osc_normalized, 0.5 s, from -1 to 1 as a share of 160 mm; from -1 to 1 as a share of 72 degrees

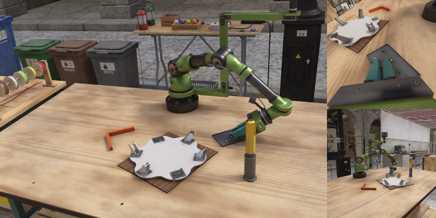R 246 327 33, 25 -82 -52, -96 -29 0, 14. Camera 1437 589 783, -80 -39 -45, -39 92 -10

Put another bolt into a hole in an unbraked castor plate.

[0.008, 0.007, -0.038, 0.000, 0.000, 0.000, 0.69]
